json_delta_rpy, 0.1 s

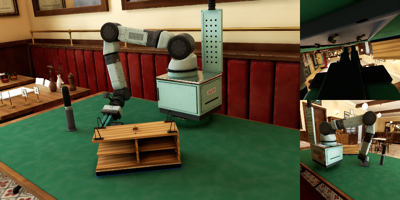R 347 -262 31, 84 26 -48, -30 95 0, 10. Camera 1178 846 573, -69 -66 -30, -67 74 -8

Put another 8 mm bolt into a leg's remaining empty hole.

{"arm": {"position": {"x": 0.0, "y": 0.2, "z": -1.6}}}
